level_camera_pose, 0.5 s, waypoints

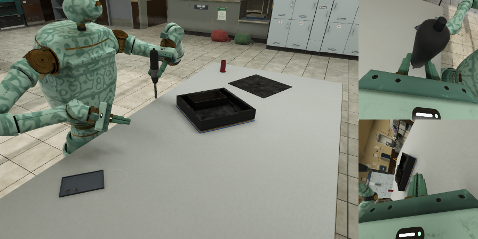R -218 525 895, 92 33 20, -13 74 -66, 2. L -103 354 1006, -38 65 -66, -87 0 50, 35. Base. Camera 1407, 0 50 87, 100 0 0
R445631474592533520487574434002 L474589501462565434413500550035 B500500500

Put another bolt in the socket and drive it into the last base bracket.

R453629486590524536529527408000 L474589501462565434413500550026
